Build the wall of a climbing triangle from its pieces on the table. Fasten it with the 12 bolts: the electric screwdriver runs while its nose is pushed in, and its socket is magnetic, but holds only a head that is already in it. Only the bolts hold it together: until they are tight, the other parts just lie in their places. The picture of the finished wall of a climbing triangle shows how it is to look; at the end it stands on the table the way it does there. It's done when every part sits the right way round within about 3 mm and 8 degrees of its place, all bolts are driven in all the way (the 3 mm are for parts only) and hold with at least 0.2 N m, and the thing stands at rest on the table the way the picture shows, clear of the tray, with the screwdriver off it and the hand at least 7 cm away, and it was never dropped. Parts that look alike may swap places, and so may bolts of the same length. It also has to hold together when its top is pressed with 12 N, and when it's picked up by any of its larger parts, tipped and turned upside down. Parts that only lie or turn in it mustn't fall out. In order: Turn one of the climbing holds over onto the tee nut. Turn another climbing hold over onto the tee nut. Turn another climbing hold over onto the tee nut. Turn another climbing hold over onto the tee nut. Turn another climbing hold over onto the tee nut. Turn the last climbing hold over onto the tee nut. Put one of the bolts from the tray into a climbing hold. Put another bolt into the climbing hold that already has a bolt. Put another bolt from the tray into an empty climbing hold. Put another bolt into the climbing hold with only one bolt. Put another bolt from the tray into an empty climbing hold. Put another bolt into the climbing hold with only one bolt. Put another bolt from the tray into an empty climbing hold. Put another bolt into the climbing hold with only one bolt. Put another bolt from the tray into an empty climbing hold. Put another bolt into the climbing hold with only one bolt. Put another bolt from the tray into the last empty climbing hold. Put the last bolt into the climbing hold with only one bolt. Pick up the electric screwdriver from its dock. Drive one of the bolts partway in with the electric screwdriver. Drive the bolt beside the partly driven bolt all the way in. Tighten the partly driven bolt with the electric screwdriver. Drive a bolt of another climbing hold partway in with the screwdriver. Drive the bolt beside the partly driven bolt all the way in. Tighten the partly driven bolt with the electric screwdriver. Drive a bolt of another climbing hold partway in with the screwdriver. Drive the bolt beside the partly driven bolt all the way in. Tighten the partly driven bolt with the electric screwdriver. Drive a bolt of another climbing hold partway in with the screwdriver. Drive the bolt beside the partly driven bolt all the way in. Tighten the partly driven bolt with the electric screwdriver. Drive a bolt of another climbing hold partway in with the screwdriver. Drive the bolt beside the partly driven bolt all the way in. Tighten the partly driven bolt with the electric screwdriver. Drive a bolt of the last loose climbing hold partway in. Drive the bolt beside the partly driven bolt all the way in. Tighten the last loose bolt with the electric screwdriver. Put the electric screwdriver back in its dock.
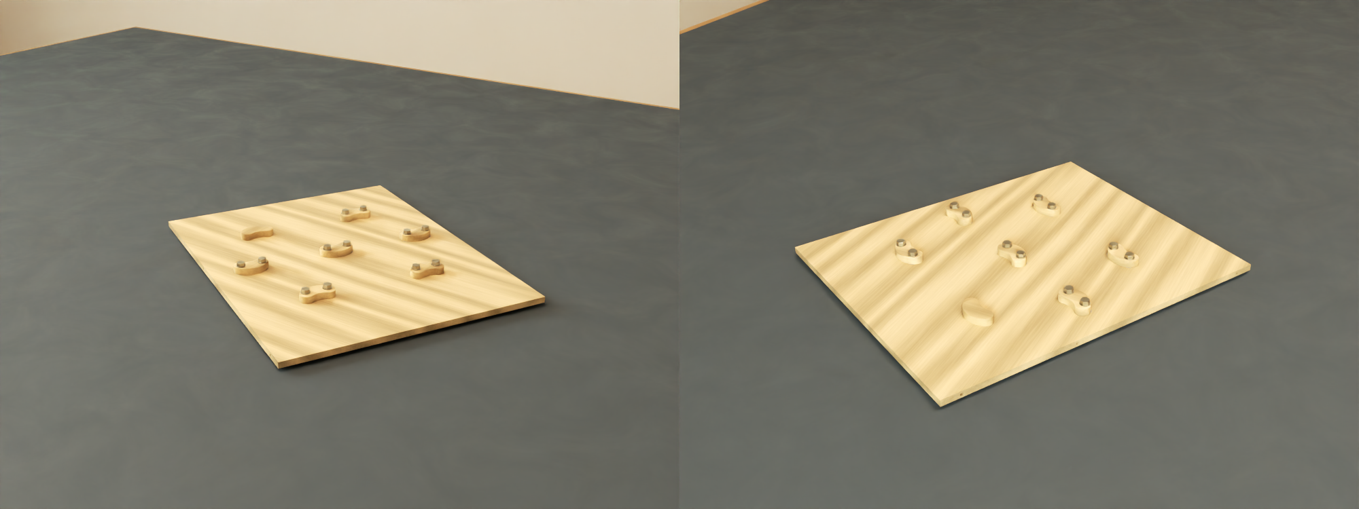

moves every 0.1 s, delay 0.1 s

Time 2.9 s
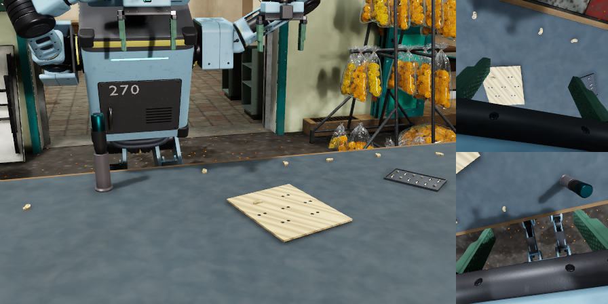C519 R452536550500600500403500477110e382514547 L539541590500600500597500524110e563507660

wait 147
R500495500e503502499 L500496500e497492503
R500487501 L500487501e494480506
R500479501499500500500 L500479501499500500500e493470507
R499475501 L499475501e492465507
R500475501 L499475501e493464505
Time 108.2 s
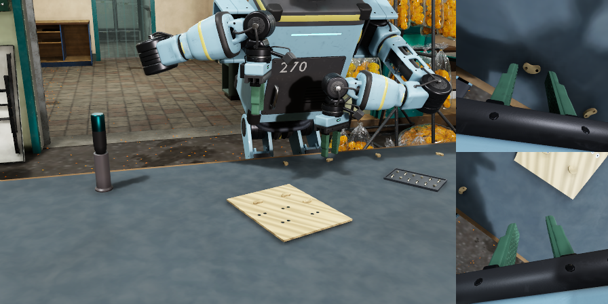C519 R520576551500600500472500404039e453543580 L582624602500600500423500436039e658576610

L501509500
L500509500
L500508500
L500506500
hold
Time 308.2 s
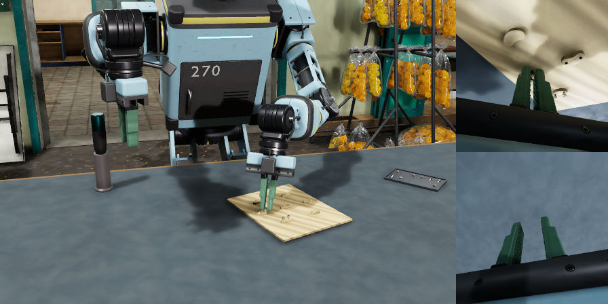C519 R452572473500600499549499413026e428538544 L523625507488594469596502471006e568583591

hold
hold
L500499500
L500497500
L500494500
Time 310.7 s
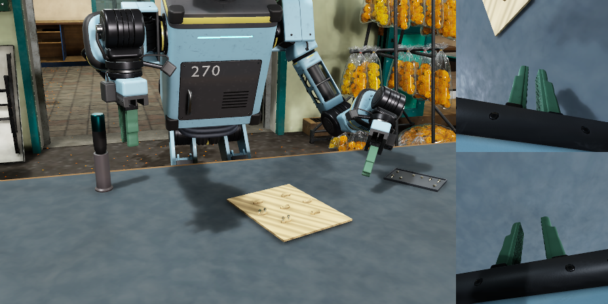C519 R452572473500600499549499413026e428538544 L596614538462572443505564577012e596603638

L544504520507480523500
L544504519507481523500
L544505519507482524500
L544505520508482524500
L545505520508483524500
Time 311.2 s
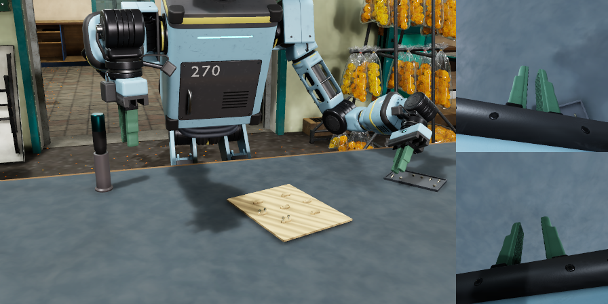C519 R452572473500600499549499413026e428538544 L620616548454561436451542576012e600602642

L544505519508484524500
L540504517508486522500
L534504515507488518500
L524506511505492513500
L514508506504495508500
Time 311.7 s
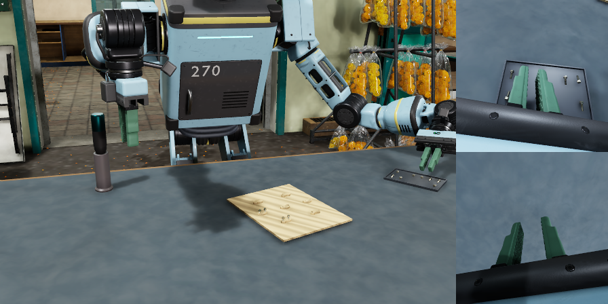C519 R452572473500600499549499413026e428538544 L641619558448551431422506563012e608596641

L507508502502498504500
L502509501501499501500
L500507500
L500505500
hold
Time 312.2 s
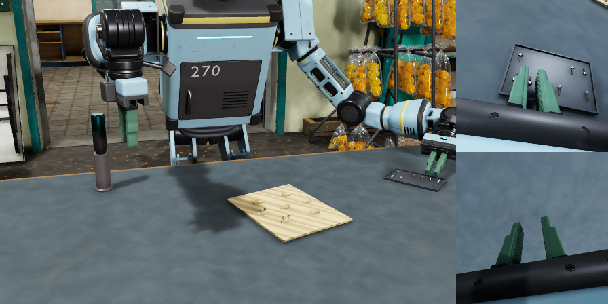C519 R452572473500600499549499413026e428538544 L644623559448550431420500560012e609595640

hold
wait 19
L499501500
L499503500500501500500
L499505500
L499506500
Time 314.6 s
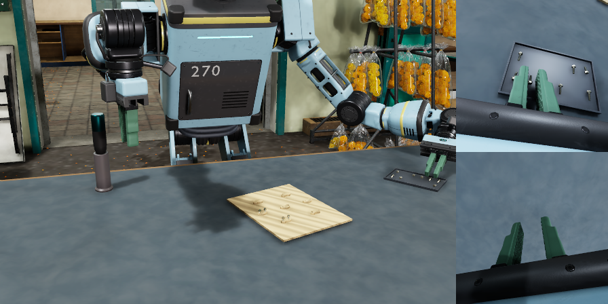C519 R452572473500600499549499413026e428538544 L644624559447550431421500561012e609595640

L499506500
L500504500
L500502500500500500497
hold
L500502500500500500497
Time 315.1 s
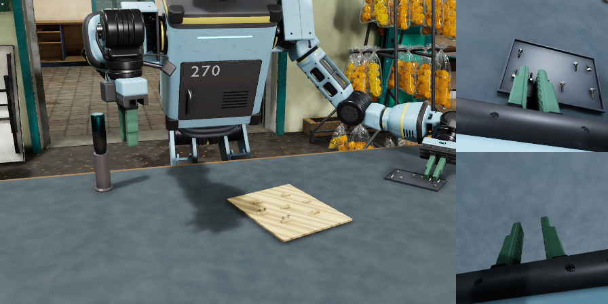C519 R452572473500600499549499413026e428538544 L644625559447550431421500561008e609595639

hold
hold
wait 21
L500501500
L500498500
L500495501
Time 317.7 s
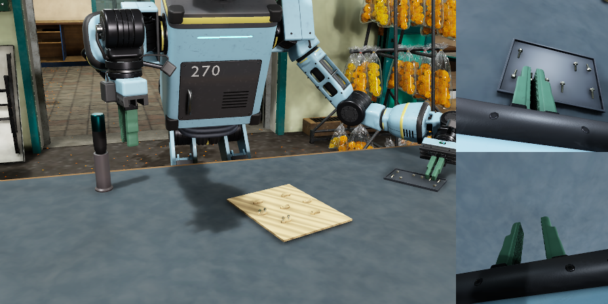C519 R452572473500600499549499413026e428538544 L644625559447550431421500561006e609595640

L500489500
L498487499500501498500
L493487496499502495500
L486490492498503491500
L476492486497506485500
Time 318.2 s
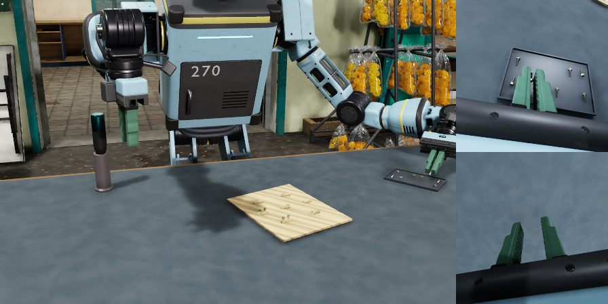C519 R452572473500600499549499413026e428538544 L642620558448551432422503562006e608596641

L468492481496509479500
L463493479495511476500
L461493478496512475500
L461493477497513476500
L461493476497514475500
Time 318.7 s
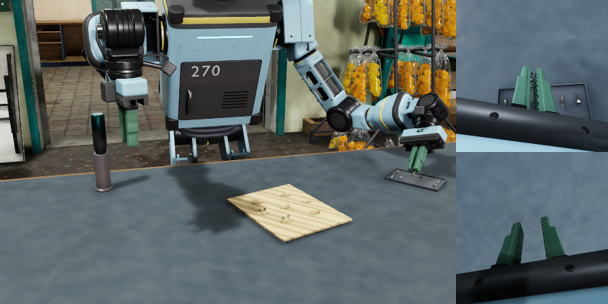C519 R452572473500600499549499413026e428538544 L623616547461566436444539574006e600602642

L461495476498515476500
L461496476499516476500
L461497477500516477500
L460497478501517477500
L460498478502518478500
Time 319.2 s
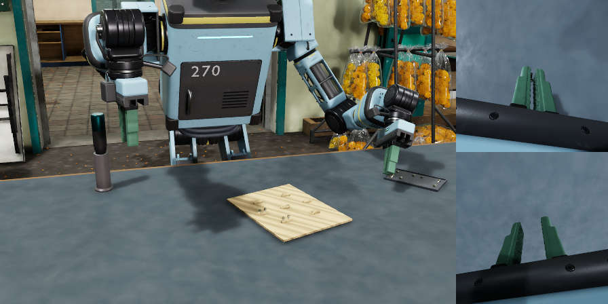C519 R452572473500600499549499413026e428538544 L601613534477579443490556582006e599600633

L461500478502518478500
L461502477503518479500
L461504477504518480500
L461504478505519480500
L460504479506520480500
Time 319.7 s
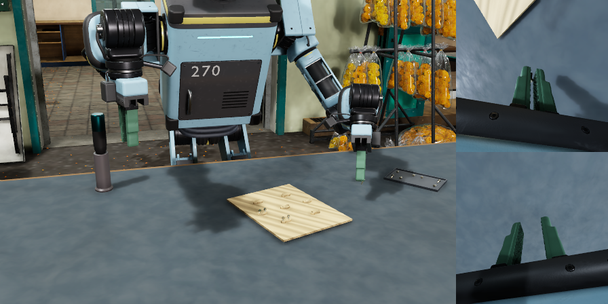C519 R452572473500600499549499413026e428538544 L579614522493588454541545579006e594595616

L461503478507520481500
L462504478508520482500
L463504479509520483500
L465505481508518485500
L471505484507515488500
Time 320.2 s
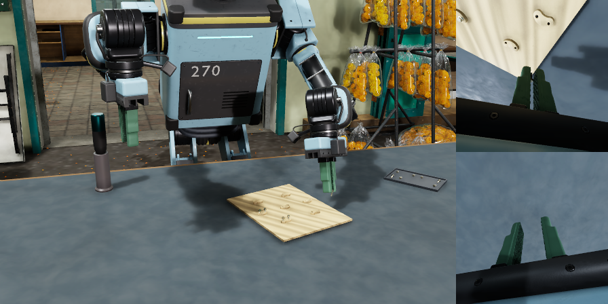C519 R452572473500600499549499413026e428538544 L558617510510594466579513560006e580585596

L479506488506511492500
L488506493503506496500
L494507497501503498500
L498508500
L499507500
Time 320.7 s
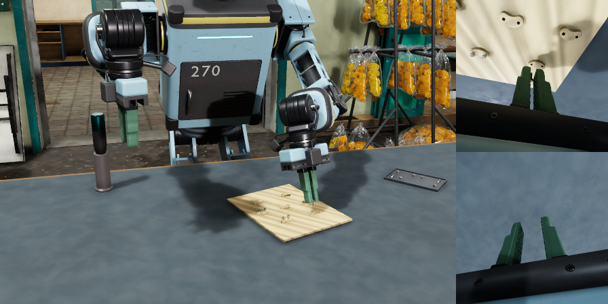C519 R452572473500600499549499413026e428538544 L550620506517594471588499548006e573581591

L501506501500500500500
L501504501
hold
hold
hold
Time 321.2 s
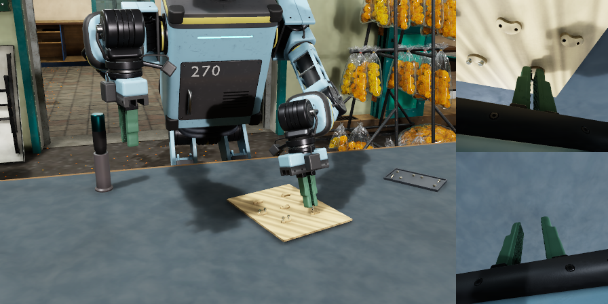C519 R452572473500600499549499413026e428538544 L550622506517594471588499548006e573582591

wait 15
L499500500
L499501500
L499502500
L499502500
L500502500
L500503500
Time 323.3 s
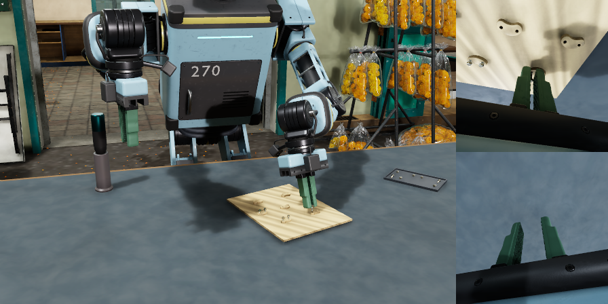C519 R452572473500600499549499413026e428538544 L550623506517594471588499548006e573582591

L500503500
L500502500
L500502500
L500503500
L500503500
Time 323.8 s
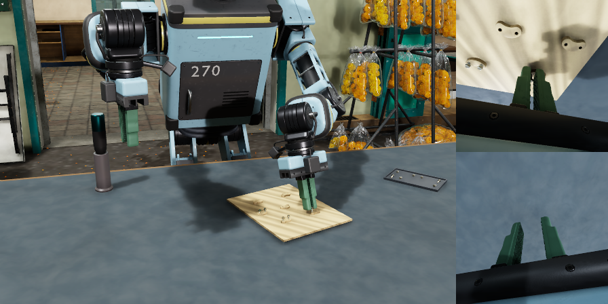C519 R452572473500600499549499413026e428538544 L550624506517594471588499548006e573583592

hold
hold
hold
hold
Le488508503
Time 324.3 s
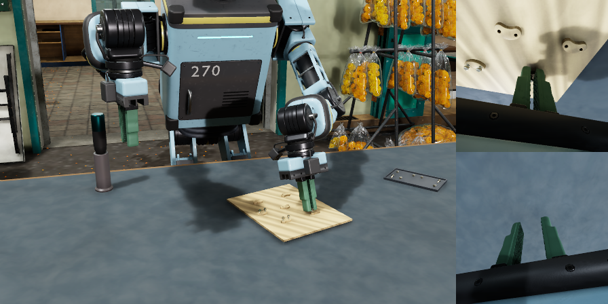C519 R452572473500600499549499413026e428538544 L550625506517594471588499548006e573583592

hold
hold
hold
L502500500
hold
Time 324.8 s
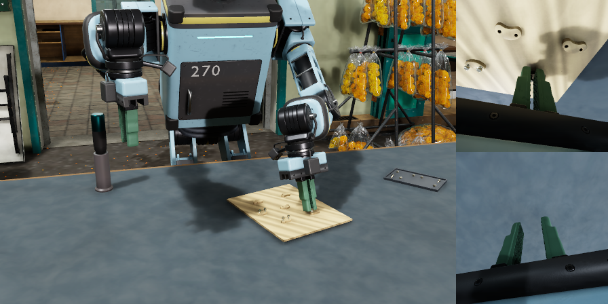C519 R452572473500600499549499413026e428538544 L550625506516594471588499548006e570585593

L500500500
hold
hold
hold
hold
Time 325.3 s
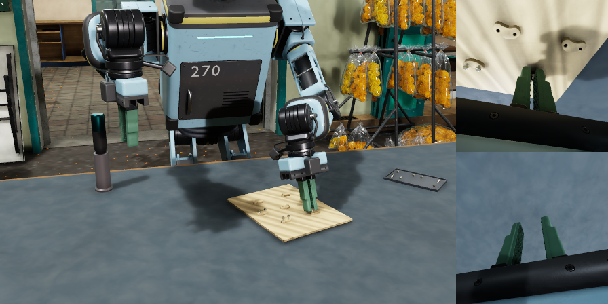C519 R452572473500600499549499413026e428538544 L550625506517594471588499548006e570585593

Le494503501
hold
hold
hold
hold
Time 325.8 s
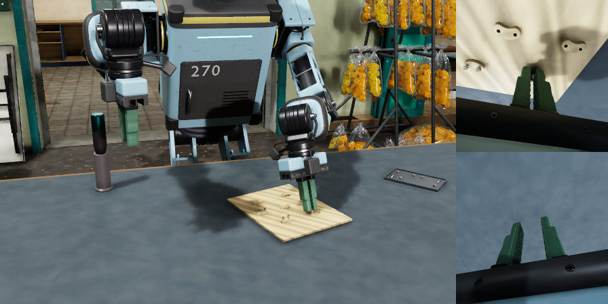C519 R452572473500600499549499413026e428537544 L550625506516594471588499548006e568586593

hold
hold
hold
hold
hold
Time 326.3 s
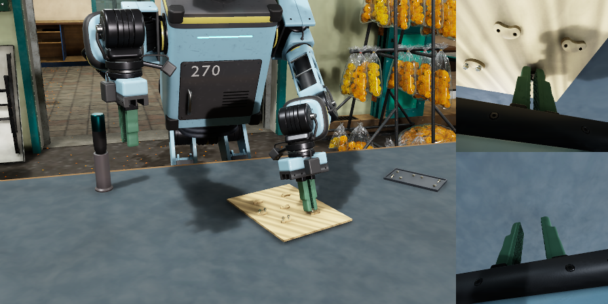C519 R452572473500600499549499413026e428537544 L550625506517594471588499548006e568585593

hold
hold
hold
hold
L500500500500500500506
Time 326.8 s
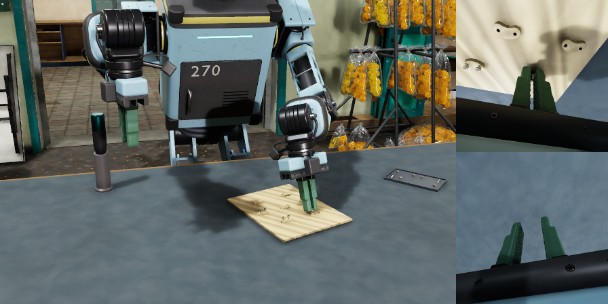C519 R452572473500600499549499413026e428537544 L550625506517594471588499548006e568585593

hold
hold
hold
hold
L500497500
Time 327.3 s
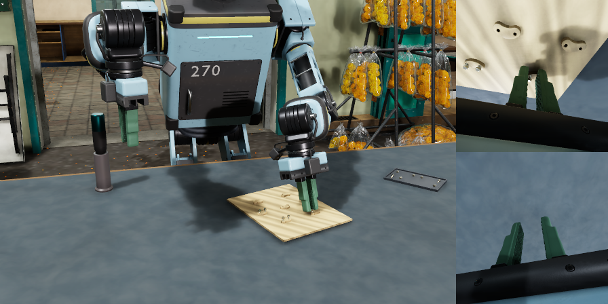C519 R452572473500600499549499413026e428537544 L550625506517594471588499548012e568585593

L500494500
L500491500
L501488501500499500503
L506488503498497502500
L513490507497494505496
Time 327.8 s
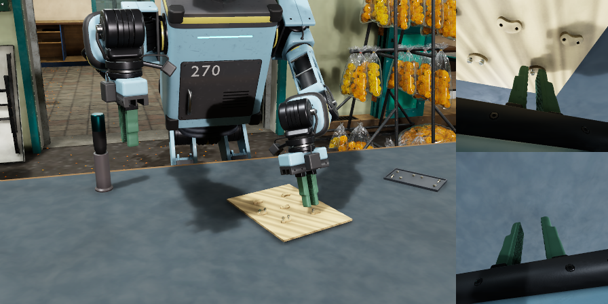C519 R452572473500600499549499413026e428537544 L550621506517594471587500549015e569585592

L524493512494488509500
L533494516492483513500
L540495520491480516500
L543494521490478518500
L544495521491478519500
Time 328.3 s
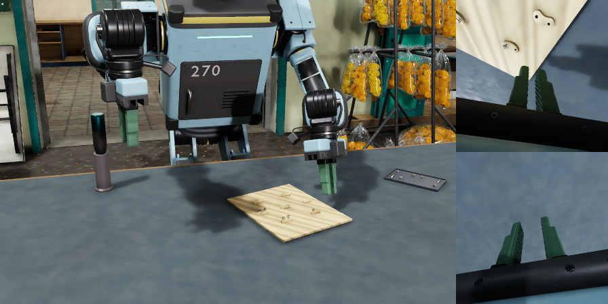C519 R452572473500600499549499413026e428537544 L567616515505592461567526570011e581595608

L543496522493478520500
L543497522494479521500e514513531
L544498521494479522500
L543499520495480522500
L542499521496480522500
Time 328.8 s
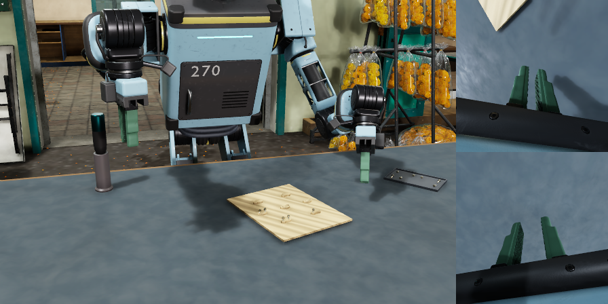C519 R452572473500600499549499413026e428538544 L589614525489586449523552582011e587602622

L543500522497481523500
L543501522498482524500
L544503521499482525500
L544504521500483525500
L544504521501484525500
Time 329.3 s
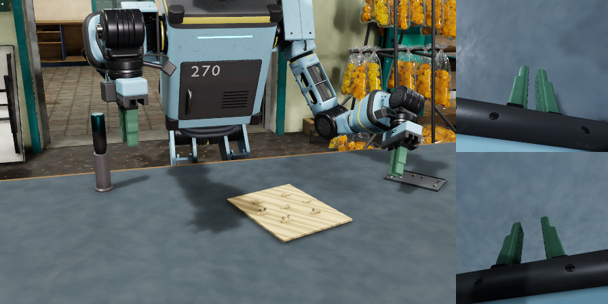C519 R452572473500600499549499413026e428538544 L615615538472573438463552577011e591604631

L544503521501485526500
L543503521502485526500
L542504521503486526500
L539504520504489524500
L535506518504491521500
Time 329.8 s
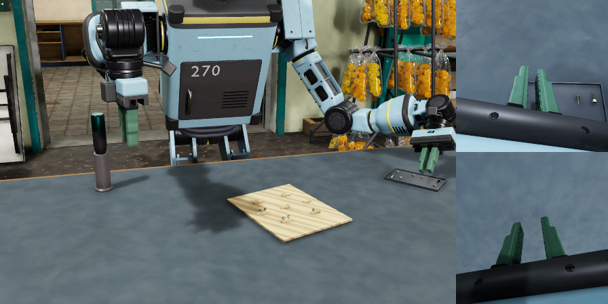C519 R452572473500600499549499413026e428538544 L639617549457557430425520563011e601597630

L526508514503493516500
L516509509502495510500
L508509505501498505500
L503508502501499502500
L500507500
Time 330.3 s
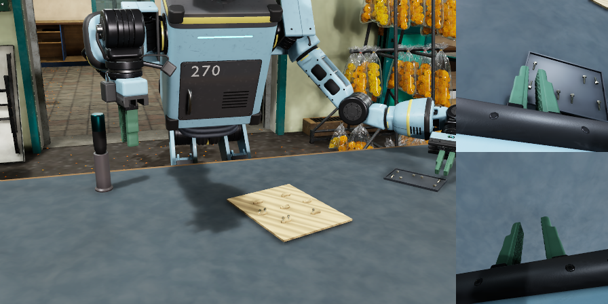C519 R452572473500600499549499413026e428538544 L649620555451550428417500556011e607592630

L500506500
hold
L500501500
hold
hold
hold
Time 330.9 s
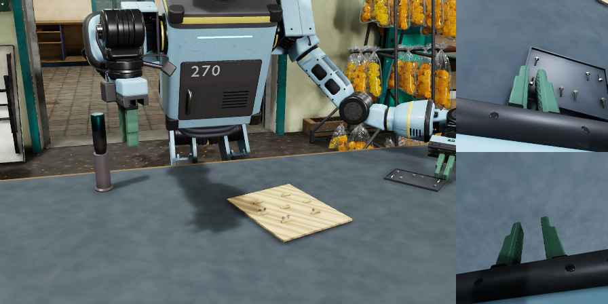C519 R452572473500600499549499413026e428537544 L649623555452550428417500556011e607592630

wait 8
L499501501
L497503502499501499500
L498504501
L499503500
L498502501
L497501503
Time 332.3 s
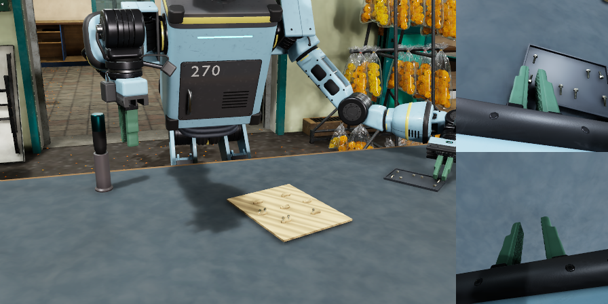C519 R452572473500600499549499413026e428537544 L648624555451550428418501557011e606593631

L497500502
L498500501
hold
L500500501
hold
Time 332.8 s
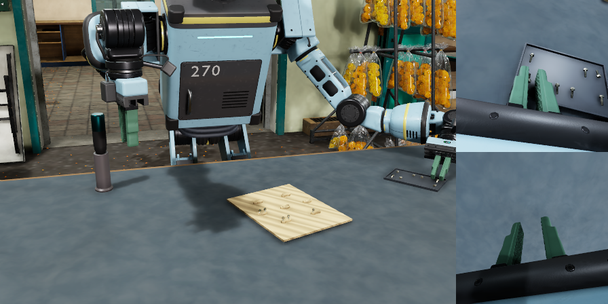C519 R452572473500600499549499413026e428537544 L647624556451550428418501557011e606594631

hold
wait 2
L500500499500499500500
L501500498500493500500
L502501498500487500500
L501501499500489500500
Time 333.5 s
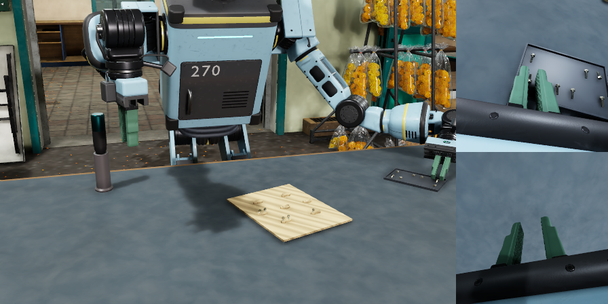C519 R452572473500600499549499413026e428537544 L647624556455550426415501553011e604596632

L500501500
L501503500
L500504500
hold
L499501500500500500497
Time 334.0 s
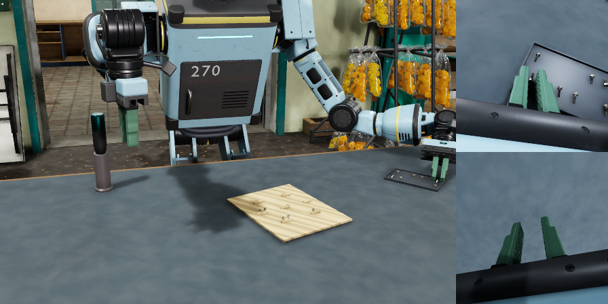C519 R452572473500600499549499413026e428537544 L648625556462550422410501544011e600600634

hold
L500501500500500500497
hold
hold
L501501500500500500506
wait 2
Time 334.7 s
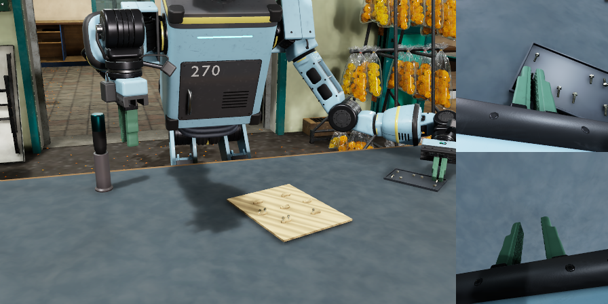C519 R452572473500600499549499413026e428538544 L647625556462550422410501544006e600600634

hold
hold
L500501500
hold
hold
hold
Le504499505
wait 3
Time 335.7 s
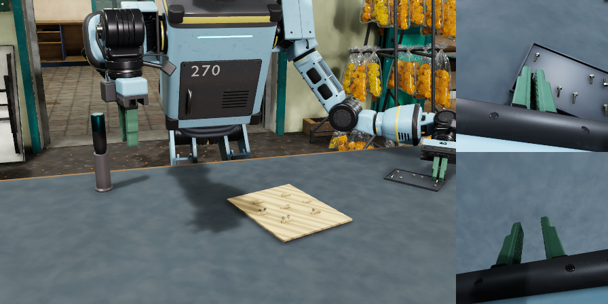C519 R452572473500600499549499413026e428537544 L647625556462550422410501544006e601599635

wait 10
L500500500501500500490
L500497500
L500492500
L500488500
L497487499499502498500
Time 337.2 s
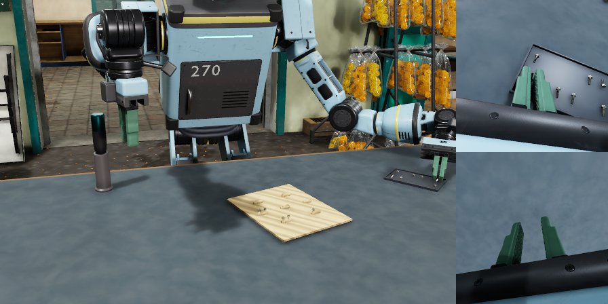C519 R452572473500600499549499413026e428537544 L647624556462550423410500544005e601599635

L492487496498504494500
L485490492498508488500
L477493487497512482500
L471494483496516478500
L467494481495519475500
